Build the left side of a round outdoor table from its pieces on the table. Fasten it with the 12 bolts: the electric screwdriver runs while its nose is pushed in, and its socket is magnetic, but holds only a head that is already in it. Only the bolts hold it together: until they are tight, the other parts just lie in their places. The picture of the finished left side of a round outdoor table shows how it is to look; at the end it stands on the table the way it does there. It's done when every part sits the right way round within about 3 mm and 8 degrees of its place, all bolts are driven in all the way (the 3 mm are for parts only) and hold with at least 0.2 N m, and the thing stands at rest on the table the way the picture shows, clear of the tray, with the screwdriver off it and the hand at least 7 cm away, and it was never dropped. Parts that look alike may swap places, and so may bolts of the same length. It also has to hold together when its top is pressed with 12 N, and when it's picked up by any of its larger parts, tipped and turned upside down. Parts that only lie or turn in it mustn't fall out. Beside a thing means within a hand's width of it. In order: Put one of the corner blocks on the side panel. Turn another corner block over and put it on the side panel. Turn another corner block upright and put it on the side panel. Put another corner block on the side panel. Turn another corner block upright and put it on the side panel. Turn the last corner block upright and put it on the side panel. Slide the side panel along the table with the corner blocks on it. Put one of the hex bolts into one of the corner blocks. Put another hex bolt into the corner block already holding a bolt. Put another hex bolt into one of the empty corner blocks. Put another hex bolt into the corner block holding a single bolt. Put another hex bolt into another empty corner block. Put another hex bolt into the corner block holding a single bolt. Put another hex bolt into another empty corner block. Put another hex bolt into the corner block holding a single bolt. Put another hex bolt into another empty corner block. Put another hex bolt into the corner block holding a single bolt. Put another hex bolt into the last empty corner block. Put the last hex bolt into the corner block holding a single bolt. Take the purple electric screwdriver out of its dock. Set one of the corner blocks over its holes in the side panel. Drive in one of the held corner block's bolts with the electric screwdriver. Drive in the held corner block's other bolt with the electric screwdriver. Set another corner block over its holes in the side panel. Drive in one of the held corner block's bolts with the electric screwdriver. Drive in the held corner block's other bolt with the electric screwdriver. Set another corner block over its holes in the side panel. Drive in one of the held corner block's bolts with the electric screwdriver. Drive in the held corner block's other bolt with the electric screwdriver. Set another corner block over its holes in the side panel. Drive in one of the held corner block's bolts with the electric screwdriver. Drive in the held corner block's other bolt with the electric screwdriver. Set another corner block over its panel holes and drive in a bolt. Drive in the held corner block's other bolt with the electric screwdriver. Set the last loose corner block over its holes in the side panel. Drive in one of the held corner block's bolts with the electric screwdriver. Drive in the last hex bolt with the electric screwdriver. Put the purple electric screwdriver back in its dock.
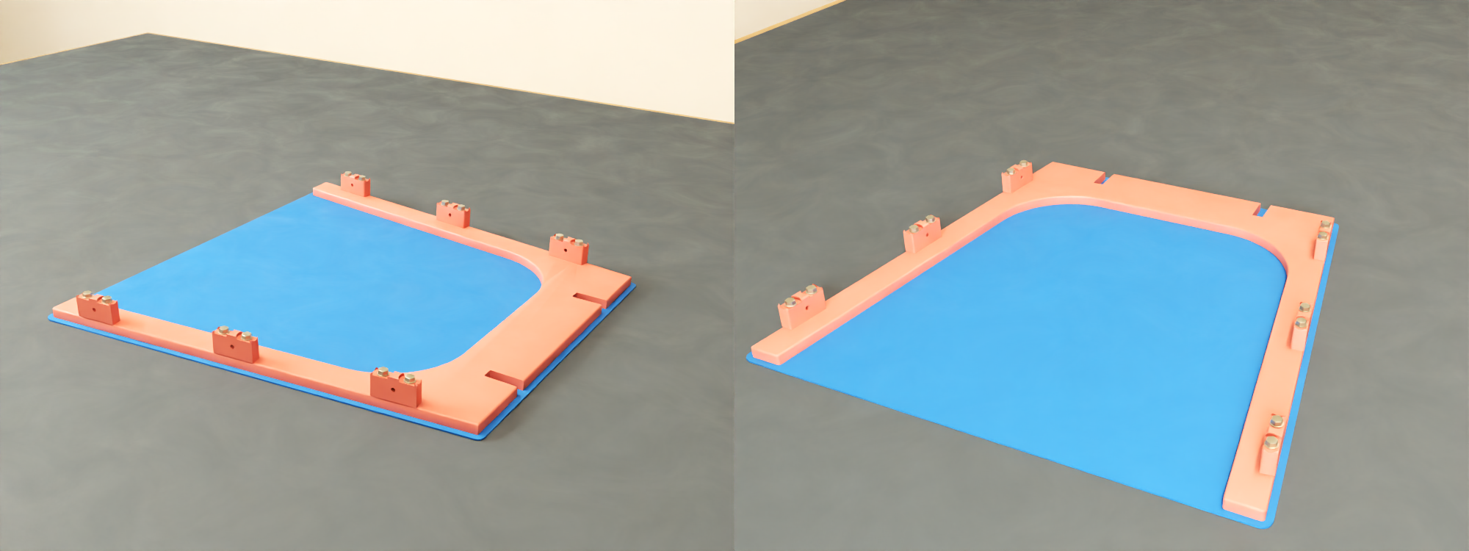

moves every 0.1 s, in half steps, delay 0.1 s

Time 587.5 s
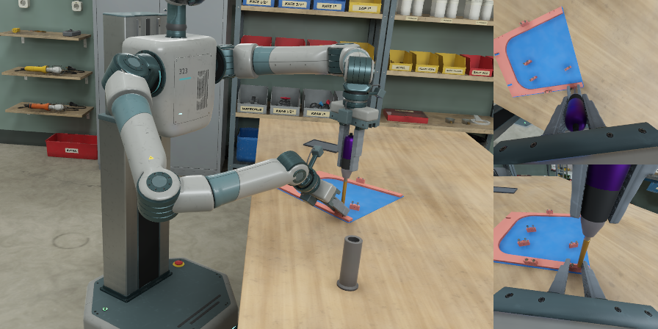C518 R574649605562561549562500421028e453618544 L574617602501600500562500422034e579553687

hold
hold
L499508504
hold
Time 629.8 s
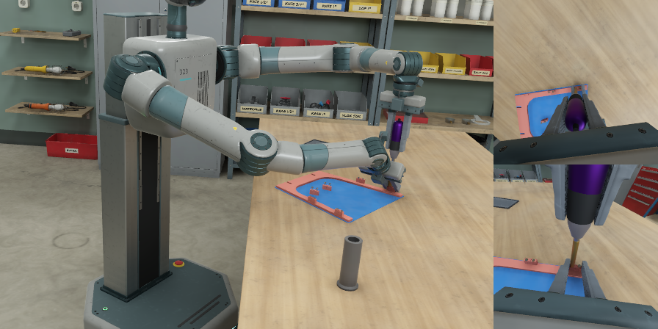C518 R625649658547562563580500440028e510606596 L622618657501600501580500440034e589558736

hold
hold
L498508499
hold
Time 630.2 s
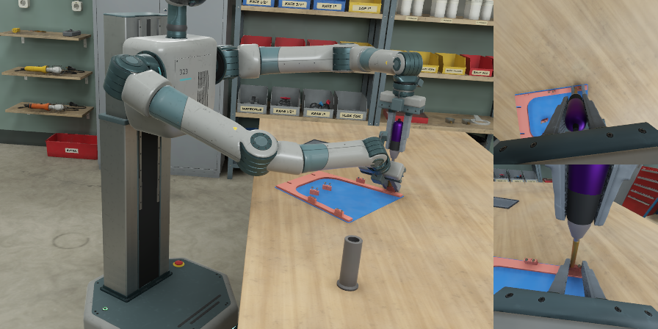C518 R625649658547562563580500440028e510606596 L622618657501600501580500440034e589558736

hold
hold
L498508501
hold
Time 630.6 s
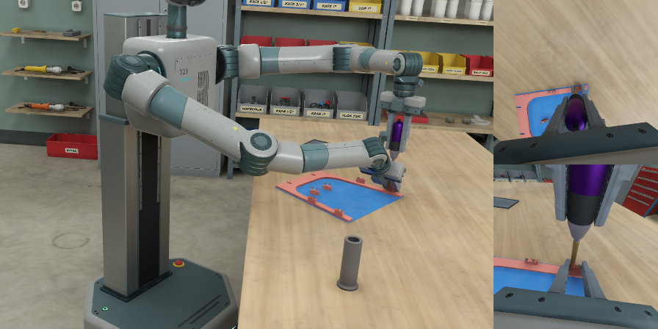C518 R625649658547562563580500440028e510606596 L622618657501600501580500440034e589558735

hold
hold
L498508499
hold
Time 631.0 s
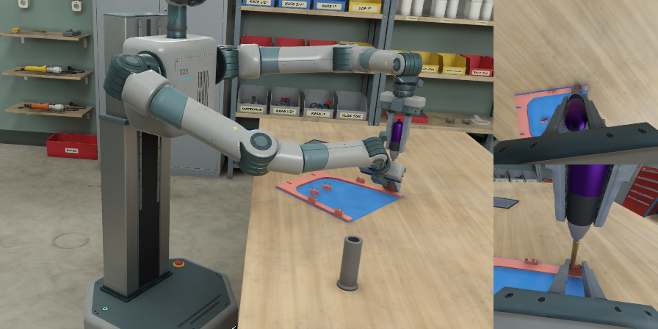C518 R625649658547562563580500440028e510606596 L622618657501600501580500440034e589558736

hold
hold
hold
L498508501
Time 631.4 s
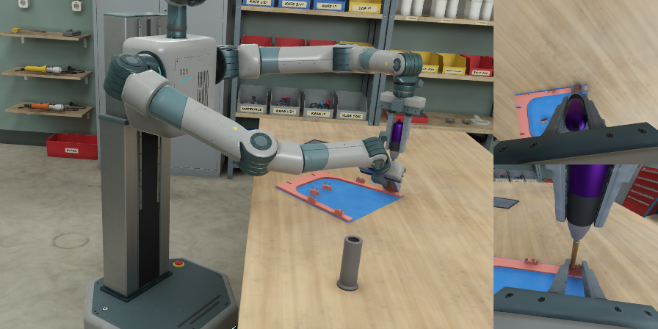C518 R625649658547562563580500440028e510606596 L622618657501600501580500440034e589558735

hold
hold
L498508499
hold
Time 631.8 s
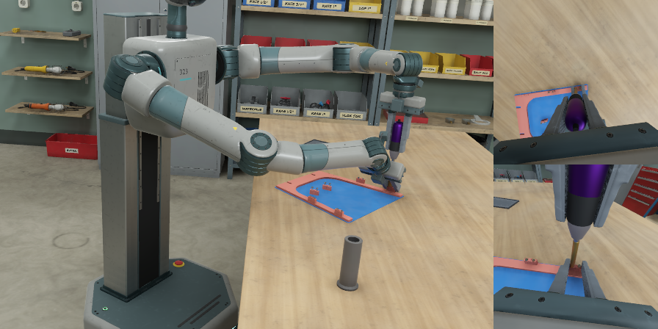C518 R625649658547562563580500440028e510606596 L622618657501600501580500440034e589558736

hold
hold
hold
hold
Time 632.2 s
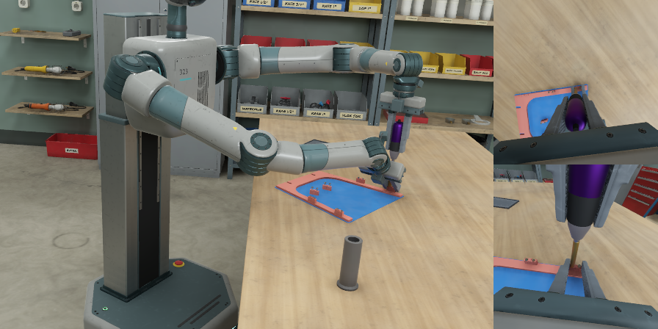C518 R625649658547562563580500440028e510606596 L622619657501600501580500440034e589558735

hold
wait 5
Le504556493
hold
L498506501
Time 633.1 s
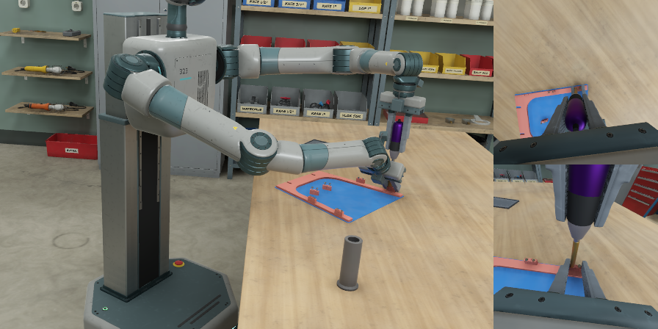C518 R625649658547562563580500440028e510606597 L622618657501600501580500440034e589560735

L499500502
L498488501
L498476499
L501470496
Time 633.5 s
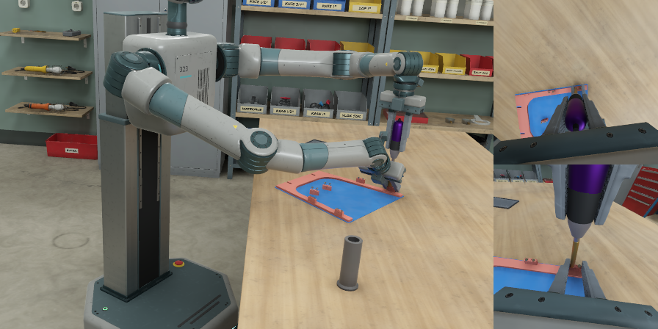C518 R625649658547562563580500440028e510605597 L622617657501600501580500440034e589564735

L506464493
L509472488
R498502499 L514488487
L514496487
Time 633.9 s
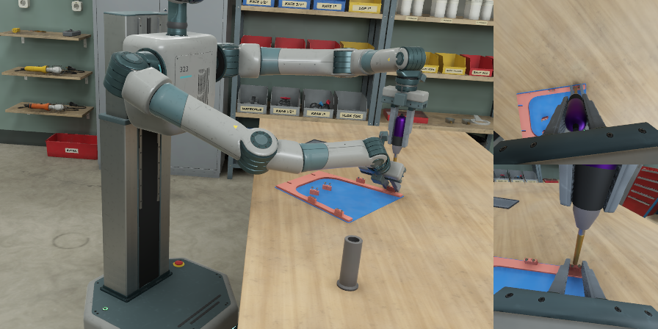C518 R625649658547562563580500440028e510605597 L624613656500600501580500440034e589562733

L508502492
L503502495
R496500499 L501500498
hold
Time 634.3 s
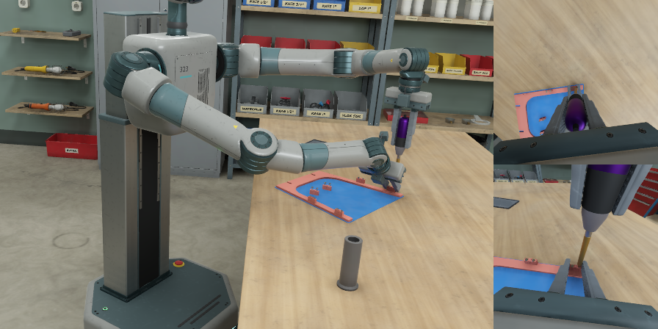C518 R625649658547562563580500440028e510605597 L625614655501600501580500440034e589562731

hold
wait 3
L498498499
L498502499
L498506501
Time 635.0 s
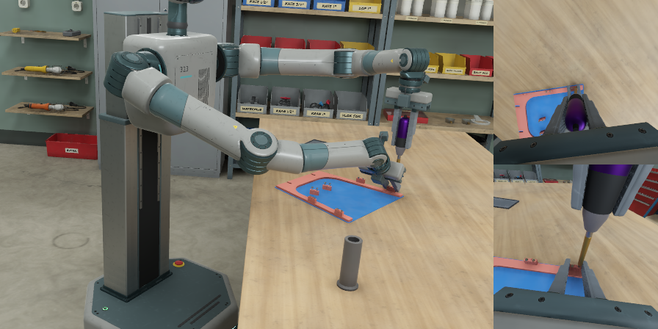C518 R625649658547561563580500440028e510605597 L626614655501600501580500440034e589562731

L496506501
L498506499
L498508499
hold
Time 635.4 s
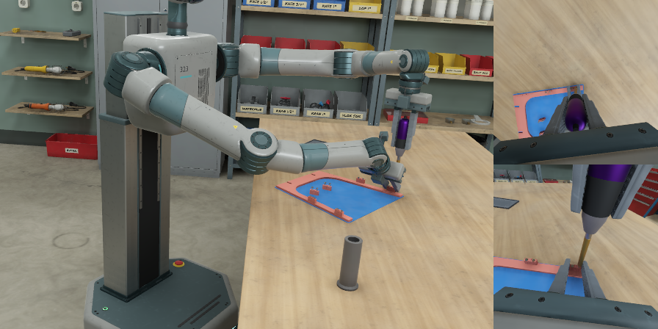C518 R625649658547561563580500440028e510605597 L626615655501600501580500440034e589562731

hold
L496506499
L498508501
hold
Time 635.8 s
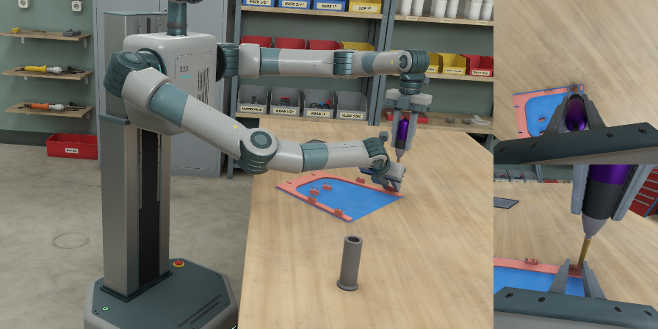C518 R625649658547561563580500440028e510605597 L626616655500600501580500440034e589563731

hold
L498506499
hold
L498508499
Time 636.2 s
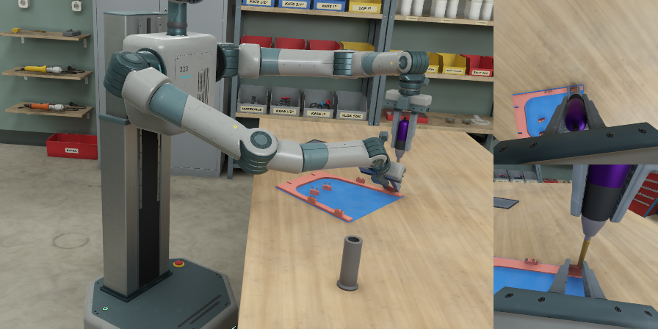C518 R625649658547561563580500440028e510605597 L626616655501600501580500440034e589563731

hold
hold
hold
L498508501
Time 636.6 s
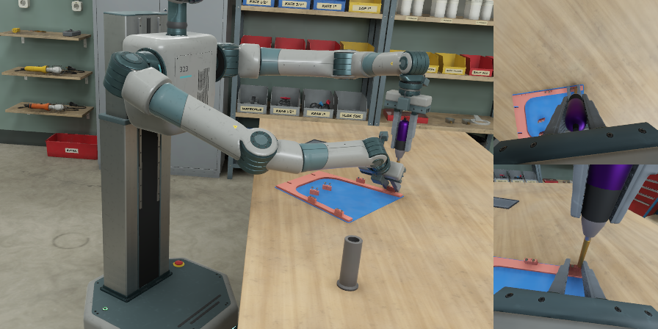C518 R625649658547561563580500440028e510605597 L626617655500600501580500440034e589563730

hold
hold
hold
hold
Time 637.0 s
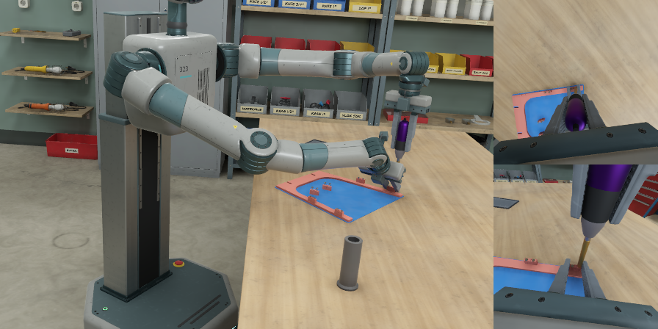C518 R625649658547561563580500440028e510605597 L626617655500600501580500440034e589563731

L498508499
hold
hold
hold
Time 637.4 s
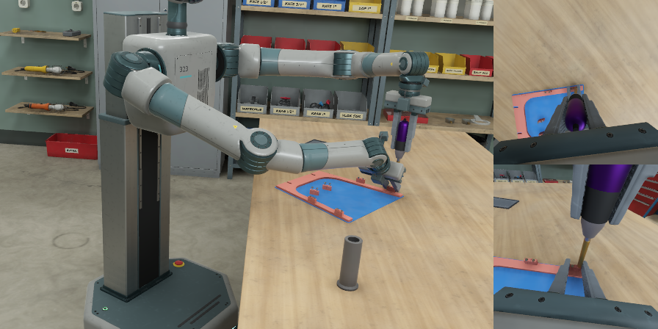C518 R625649658547561563580500440028e510605597 L626617655500600500580500440034e589563731

hold
L498508499
hold
hold
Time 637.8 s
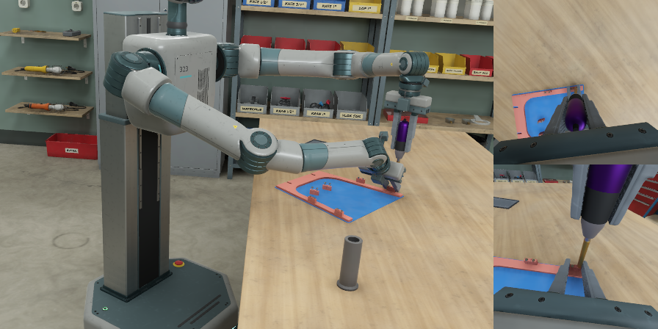C518 R625649658547561563580500440028e510605597 L626617655500600501580500440034e589563731

hold
L498508499
hold
hold
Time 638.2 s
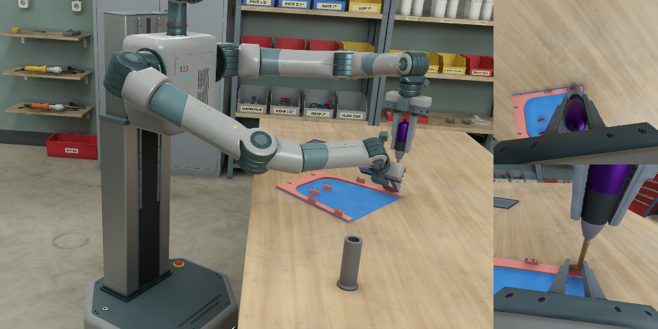C518 R625649658547561563580500440028e510605597 L626617655500600500580500440034e589564731

hold
L496508499
hold
hold
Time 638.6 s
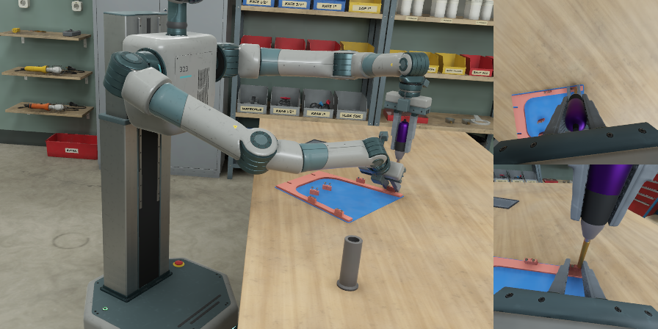C518 R625649658547561563580500440028e510605597 L626618655500600501580500440034e589564731

hold
hold
hold
L498508499
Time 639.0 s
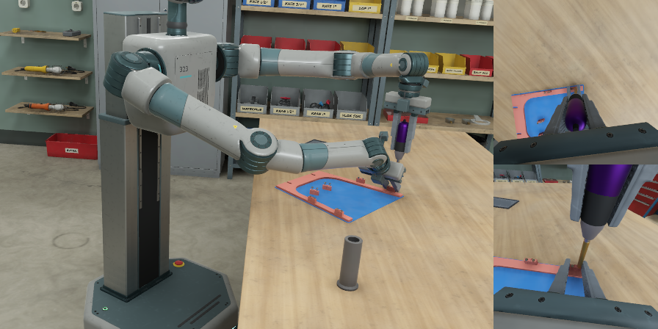C518 R625649658547561563580500440028e510605597 L625618655501600501580500440034e589564731

hold
hold
hold
hold
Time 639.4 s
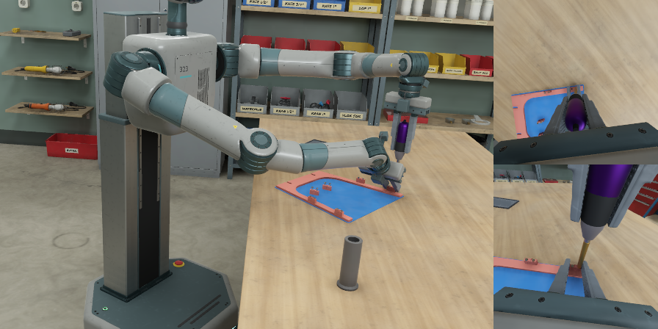C518 R625649658547561563580500440028e510605597 L625618655501600501580500440034e589564731

L498508501
hold
hold
L498508499
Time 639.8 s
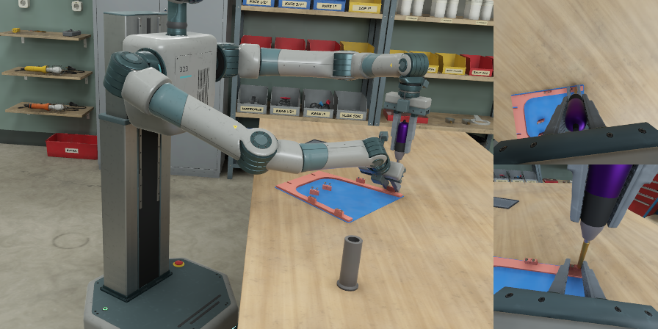C518 R625649658547561563580500440028e510605597 L625618655501600501580500440034e589564731

hold
hold
L498508499
hold
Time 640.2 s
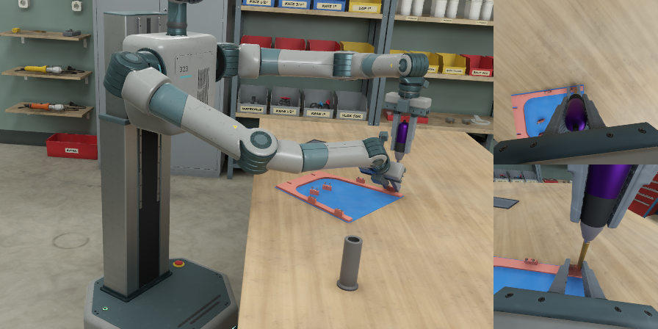C518 R625649658547561563580500440028e510605597 L626618655500600501580500440034e589564731

hold
L498508499
hold
hold
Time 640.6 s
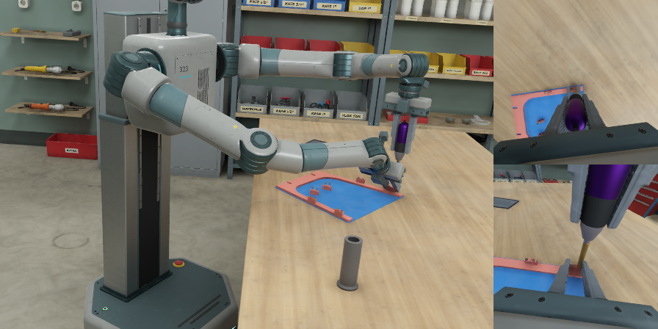C518 R625649658547561563580500440028e510605597 L626618655500600500580500440034e589564731

hold
L498508499
hold
hold
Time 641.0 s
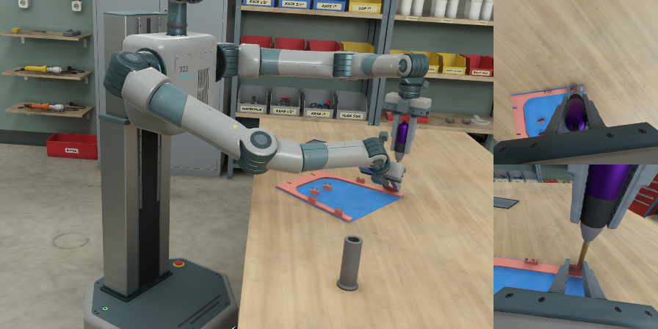C518 R625649658547561563580500440028e510605597 L626618655500600501580500440034e589564731

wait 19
Le500534492
hold
L498502499
L498494499
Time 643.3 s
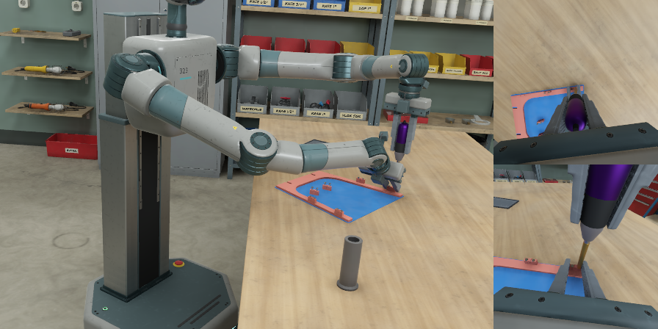C518 R625649658548562563580500440028e510606596 L625619655500600501580500440034e589567730

L498482499
L496472501
L491468504
L485468509e500478508
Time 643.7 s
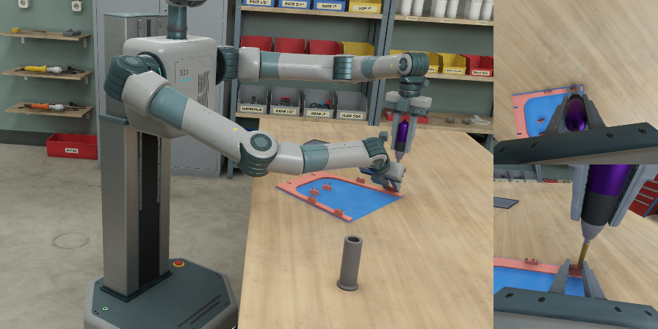C518 R625649658547562563580500440028e510607596 L626617655500600501580500440034e589567730

L480484511
R498502501 L480502513e499488518
L483514508
L490520506
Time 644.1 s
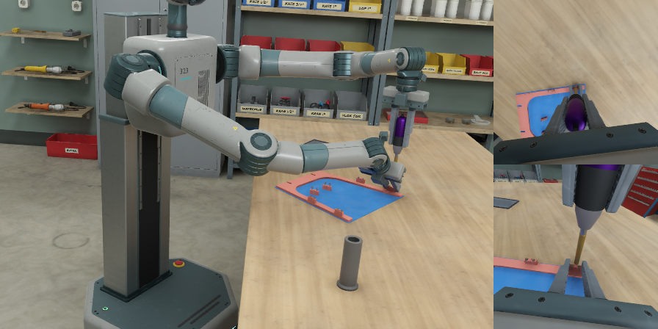C518 R625649658547562563580500440028e510606596 L623614656501600501580500440034e589564733

R496500499 L495516503
L498514501
L498508499
L498510499
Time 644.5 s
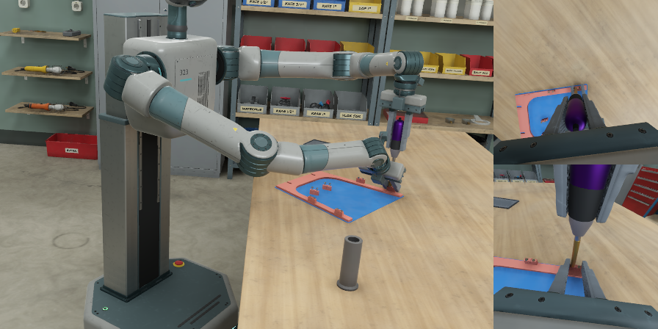C518 R625649658547562563580500440028e510607596 L622617657501600501580500440034e589565734

hold
L498510499
L498512501
hold
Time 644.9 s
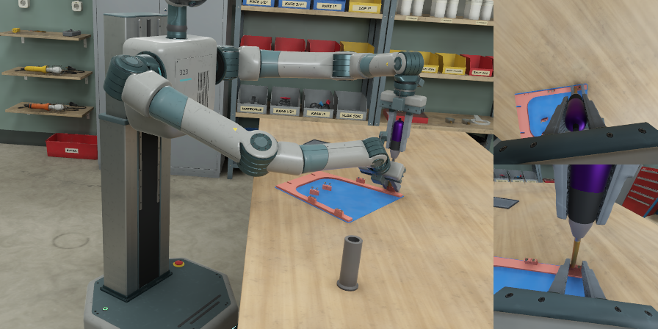C518 R625649658547562563580500440028e510607596 L622618657500600500580500440034e589565734

L498512499
L498512499
hold
hold
